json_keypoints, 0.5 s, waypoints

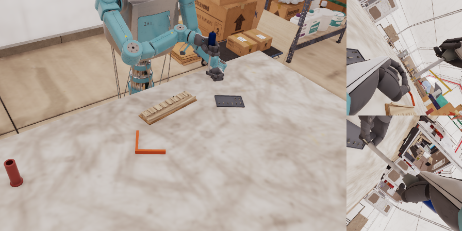R 541 96 288, 98 -19 -5, 19 98 -1, 0, tips 37 63 103, 20 34 73, 5 33 72. L 485 116 124, 1 -97 24, -100 -1 -2, 0, tips 18 -42 106, 21 -51 107, 6 -44 69. Base. Camera 1548 -922 1060, -61 47 -64, 57 82 6
{"right": {"points": [423.2, 118.4, 293.9, 539.0, 86.2, 288.3, 542.8, 105.8, 288.1], "thumb": [36.9, 63.1, 102.8], "index": [19.6, 33.8, 73.3], "middle": [5.1, 32.8, 72.2]}, "left": {"points": [483.6, 232.5, 95.7, 474.7, 115.7, 123.9, 494.7, 116.0, 124.3], "thumb": [17.9, -41.7, 105.6], "index": [21.0, -50.7, 106.8], "middle": [6.3, -43.5, 69.2]}, "base": [0.0, 0.0, 0.000]}

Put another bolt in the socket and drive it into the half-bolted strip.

{"right": {"points": [419.0, 62.8, 280.3, 532.6, 23.5, 274.1, 537.5, 42.9, 273.9], "thumb": [34.5, 65.6, 102.0], "index": [21.5, 46.7, 56.1], "middle": [6.1, 43.8, 57.2]}, "left": {"points": [506.4, 269.8, 122.7, 491.2, 150.8, 113.1, 511.2, 149.8, 114.1], "thumb": [18.1, -34.8, 106.8], "index": [18.6, -59.7, 108.1], "middle": [6.4, -43.8, 68.9]}}
